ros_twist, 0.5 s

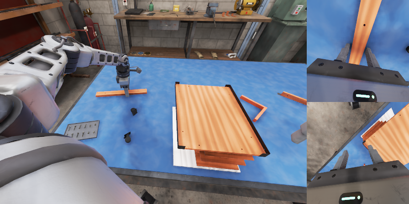R 372 -149 1042, 0 1 -100, -1 100 1, 60. L 480 514 773, 0 -1 -100, -75 -66 0, 49. Base. Head 36 45. Camera 106 48 1259, 57 41 -71, 58 -81 0

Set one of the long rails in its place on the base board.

right_twist: {linear: {x: 0.000, y: 0.000, z: 0.000}, angular: {x: 0.00, y: 0.00, z: 0.00}}
right_gripper: {position: 0.060}
left_twist: {linear: {x: -0.001, y: -0.001, z: 0.000}, angular: {x: 0.00, y: 0.00, z: 0.00}}
left_gripper: {position: 0.024}
cmd_vel: {linear: {x: 0.000, y: 0.000}, angular: {z: 0.000}}
head: {pan: 0.00, tilt: 0.00}
